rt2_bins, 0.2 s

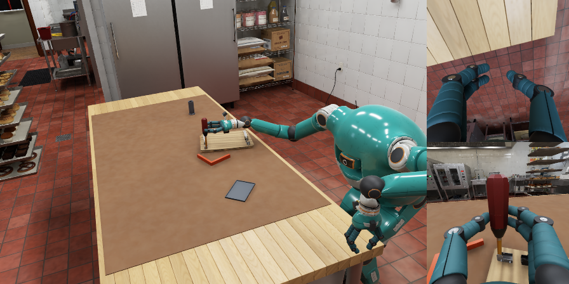R 622 -601 899, 99 -10 0, -10 -99 1, 24, tips 0 -20 145, 12 21 146, -12 21 147. L 410 399 831, 0 0 -100, -96 27 0, 29, tips 0 24 145, 12 -22 146, -12 -23 146. Base. Camera 1092 1041 1669, -26 -85 -45, -94 33 -7

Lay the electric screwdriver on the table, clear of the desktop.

0 128 128 127 128 128 128 237 128 128 128 128 128 128 128 128 128 128 128 128 128 128 128 196 128 128 128 128 128 128 128 128 128 128 128 128
